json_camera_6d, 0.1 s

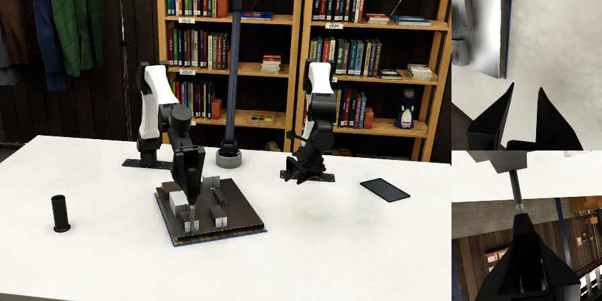R -90 113 1326, 31 74 -60, 93 -12 34, 32. L 206 89 1483, -33 90 27, 90 23 36, 40. Camera 791, 2 -92 -40
{"right": {"position": [-0.090, 0.113, 1.326], "rotation": [-0.174, 0.666, 0.725, 0.933, -0.123, 0.338], "gripper": 0.032}, "left": {"position": [0.206, 0.089, 1.483], "rotation": [-0.266, -0.365, 0.892, 0.904, 0.226, 0.362], "gripper": 0.040}}

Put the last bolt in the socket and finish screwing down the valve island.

{"right": {"position": [-0.090, 0.113, 1.326], "rotation": [-0.174, 0.668, 0.724, 0.933, -0.123, 0.337], "gripper": 0.022}, "left": {"position": [0.229, 0.084, 1.490], "rotation": [-0.154, -0.338, 0.928, 0.948, 0.214, 0.235], "gripper": 0.040}}
